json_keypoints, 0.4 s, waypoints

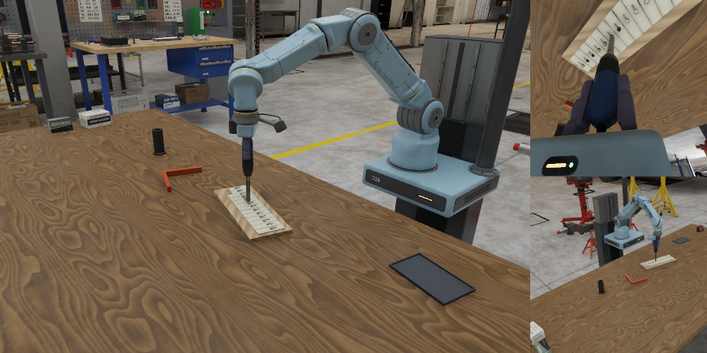R 660 -130 169, 0 0 -100, 71 71 0, 28. Base. Camera 1269 695 551, -58 -71 -40, -78 63 0
{"arm": {"points": [660.1, -129.9, 289.3, 643.1, -146.7, 169.3, 677.3, -112.6, 169.4]}, "base": [0.0, 0.0, 0.000]}

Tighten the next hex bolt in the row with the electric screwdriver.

{"arm": {"points": [660.8, -130.8, 286.9, 652.5, -136.8, 167.0, 666.7, -122.7, 167.0]}}
